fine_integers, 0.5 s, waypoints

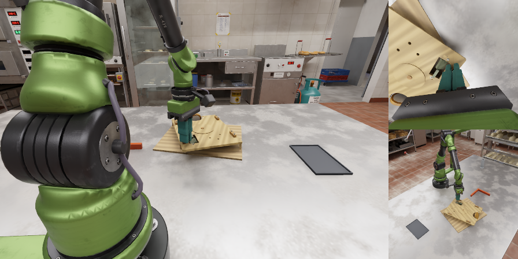R 314 -108 58, 0 0 -100, -83 55 0, 6. Camera -174 -122 314, 90 -2 -43, -3 -100 -1
31450,-10839,5807,14825,-27687,35,628

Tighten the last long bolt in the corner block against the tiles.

31263,-10431,5607,3278,-31219,46,617
